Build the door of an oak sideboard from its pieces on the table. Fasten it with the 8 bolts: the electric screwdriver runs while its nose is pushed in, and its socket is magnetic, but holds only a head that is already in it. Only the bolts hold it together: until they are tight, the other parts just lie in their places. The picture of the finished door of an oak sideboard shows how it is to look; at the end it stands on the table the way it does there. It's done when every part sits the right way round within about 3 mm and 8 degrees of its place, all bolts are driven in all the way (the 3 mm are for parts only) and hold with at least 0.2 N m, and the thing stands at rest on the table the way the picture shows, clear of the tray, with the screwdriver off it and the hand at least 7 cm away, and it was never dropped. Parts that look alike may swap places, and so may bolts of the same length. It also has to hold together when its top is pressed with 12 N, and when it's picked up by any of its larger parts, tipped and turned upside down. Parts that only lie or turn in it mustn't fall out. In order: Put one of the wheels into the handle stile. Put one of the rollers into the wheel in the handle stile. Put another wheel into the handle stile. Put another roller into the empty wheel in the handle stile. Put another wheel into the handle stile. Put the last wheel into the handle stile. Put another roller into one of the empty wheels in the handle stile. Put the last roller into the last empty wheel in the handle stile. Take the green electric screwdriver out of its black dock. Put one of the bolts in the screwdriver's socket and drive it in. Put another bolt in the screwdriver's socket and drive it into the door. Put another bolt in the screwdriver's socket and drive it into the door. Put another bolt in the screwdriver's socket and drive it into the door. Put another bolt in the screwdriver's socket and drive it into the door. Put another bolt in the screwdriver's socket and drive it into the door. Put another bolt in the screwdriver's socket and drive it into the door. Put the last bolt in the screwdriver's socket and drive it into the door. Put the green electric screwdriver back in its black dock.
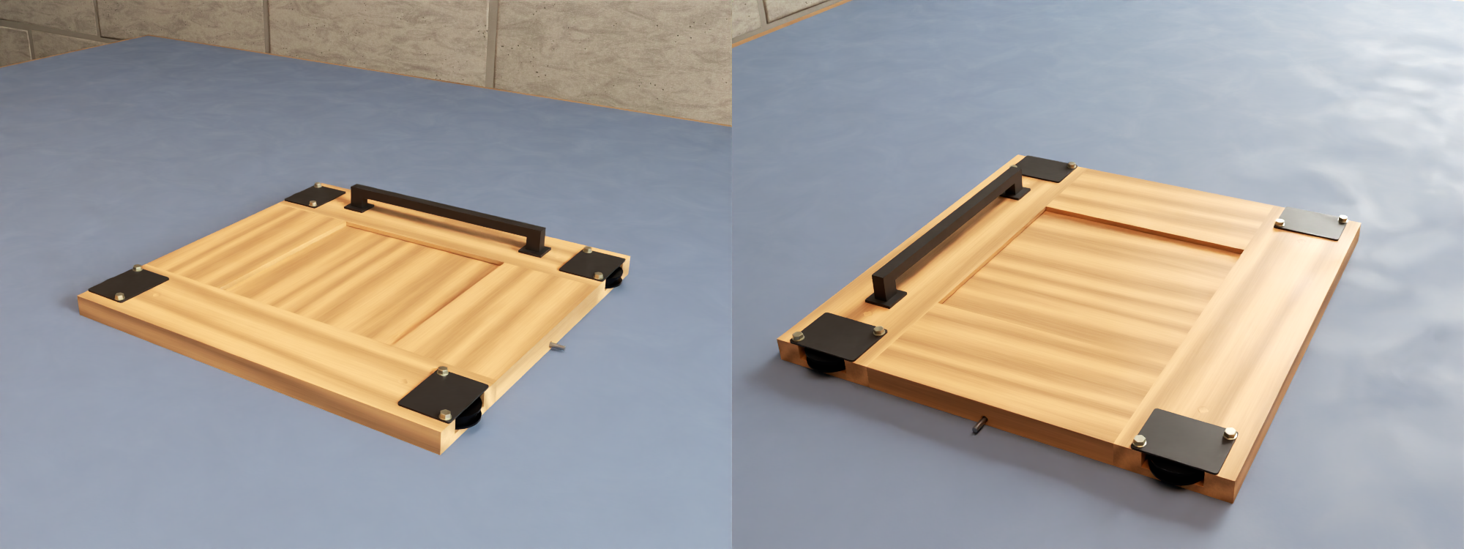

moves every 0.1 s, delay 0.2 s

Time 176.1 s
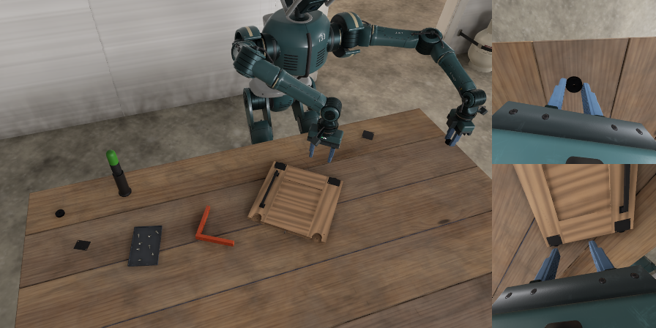C547 R568737479499600497407500536056e501656506 L709759524499600503505503400030e683685592

R461477504501500500500
R461477503 L500500501
R460477503e460500513
R460478504e459507512
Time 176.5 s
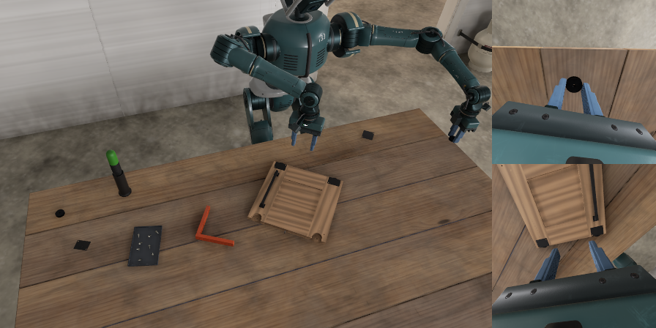C547 R551725482499600497407500536056e483650511 L712758526499600503509503400030e684684592

R459480504501500500500
R459481505
R459481505
R457482507
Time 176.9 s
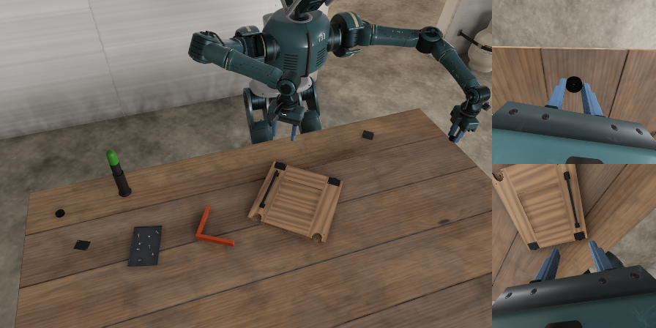C547 R533716483500600498407501536056e465652517 L712758526499600503509503400030e684684593

R457486508501500501500
R462492506
R468497503
R477500502
